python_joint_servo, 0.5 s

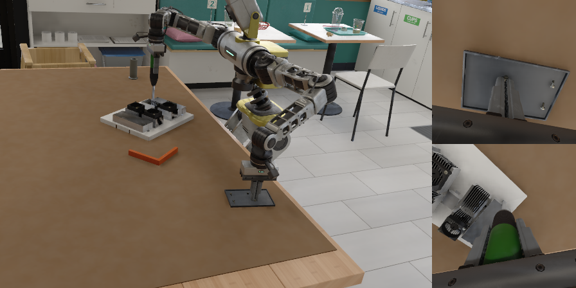R joints 103 52 -88 118 -78 97 -113, 377 -190 184, 1 0 -100, 0 -100 0, 37. L joints 57 103 -82 88 -81 66 61, 260 608 15, 0 0 -100, 97 -22 0, 2. Torso joints 317. Base. Camera 946 1704 818, -39 -81 -44, -92 38 11
right.servo_j([1.794, 0.905, -1.542, 2.053, -1.359, 1.684, -1.975])
right.gripper.move(0.037)
left.servo_j([0.999, 1.793, -1.439, 1.537, -1.422, 1.152, 1.060])
left.gripper.move(0.002)
torso.move(0.317)
base.move(0.000, 0.000, 0.000)

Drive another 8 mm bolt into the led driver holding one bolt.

right.servo_j([1.788, 0.909, -1.545, 2.056, -1.364, 1.677, -1.977])
right.gripper.move(0.000)
left.servo_j([1.004, 1.802, -1.420, 1.544, -1.424, 1.175, 1.063])
left.gripper.move(0.005)
